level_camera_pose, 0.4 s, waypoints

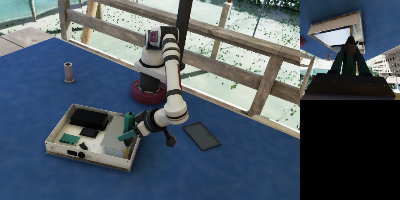R -22 628 666, -56 74 37, -55 0 -84, 34. Camera 768, 6 58 81, 100 -9 0
R495657416444574537445500416034

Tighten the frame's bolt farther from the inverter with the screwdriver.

R495656416444574537445500416000
